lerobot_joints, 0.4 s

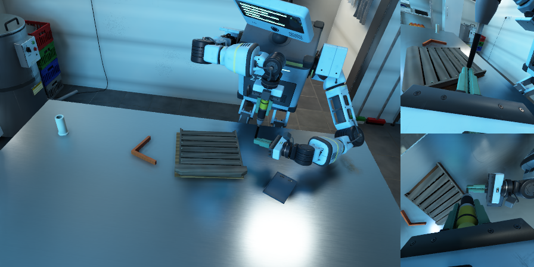R joints 135 8 -86 90 105 -97 84, 452 30 271, 0 -1 -100, 0 100 -1, 32. L joints 64 35 -45 97 123 -63 104, 453 38 114, -20 -97 -15, -98 20 0, 2. Torso joints 375. Base. Camera 1493 109 937, -74 -24 -63, -36 93 7
{"right_j1.pos": 134.7, "right_j2.pos": 7.9, "right_j3.pos": -85.5, "right_j4.pos": 90.4, "right_j5.pos": 105.4, "right_j6.pos": -96.7, "right_j7.pos": 83.9, "right_grip.pos": 29, "left_j1.pos": 63.6, "left_j2.pos": 34.7, "left_j3.pos": -45.4, "left_j4.pos": 97.1, "left_j5.pos": 123.2, "left_j6.pos": -62.7, "left_j7.pos": 104.1, "left_grip.pos": 2, "t1.pos": 375.5, "forward.pos": 0.0, "left.pos": 0.0, "turn_left.pos": 0.0}

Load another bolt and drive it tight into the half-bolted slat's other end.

{"right_j1.pos": 134.5, "right_j2.pos": 8.6, "right_j3.pos": -85.4, "right_j4.pos": 91.4, "right_j5.pos": 105.2, "right_j6.pos": -96.3, "right_j7.pos": 84.2, "right_grip.pos": 13, "left_j1.pos": 63.5, "left_j2.pos": 34.7, "left_j3.pos": -45.4, "left_j4.pos": 97.2, "left_j5.pos": 123.4, "left_j6.pos": -62.6, "left_j7.pos": 104.0, "left_grip.pos": 2, "t1.pos": 375.5, "forward.pos": 0.1, "left.pos": -0.2, "turn_left.pos": 0.0}
